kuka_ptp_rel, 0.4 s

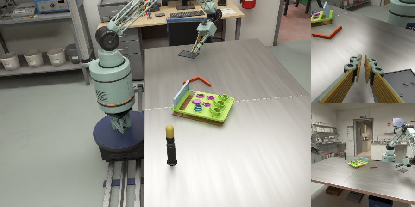R joints 34 54 91 -22 88 -3, 472 -444 833, -81 10 -57, 24 96 -18, 10. Torso joints 6. Base. Camera -1257 -1310 1708, 66 49 -57, 55 -83 -9

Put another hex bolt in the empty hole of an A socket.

PTP_REL {A1 -6.79, A2 2.68, A3 -3.30, A4 -0.87, A5 3.09, A6 -9.11}
